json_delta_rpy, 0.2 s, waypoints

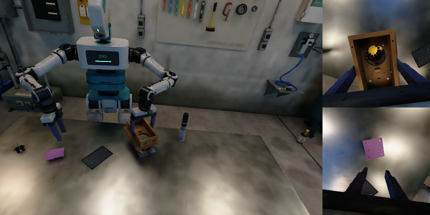R 550 -192 140, -2 11 -99, -100 2 2, 56. L 523 245 131, -2 -4 -100, 39 -92 3, 114. Base. Camera 1337 179 855, -81 17 -56, 14 99 9

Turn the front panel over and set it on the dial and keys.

{"right": {"position": {"x": 10.5, "y": -7.9, "z": -16.9}, "rotation": {"roll": -5.6, "pitch": -0.8, "yaw": 6.5}}, "left": {"position": {"x": 3.4, "y": 8.3, "z": -24.0}, "rotation": {"roll": 2.3, "pitch": -0.7, "yaw": -1.3}, "grip": 0.81}}
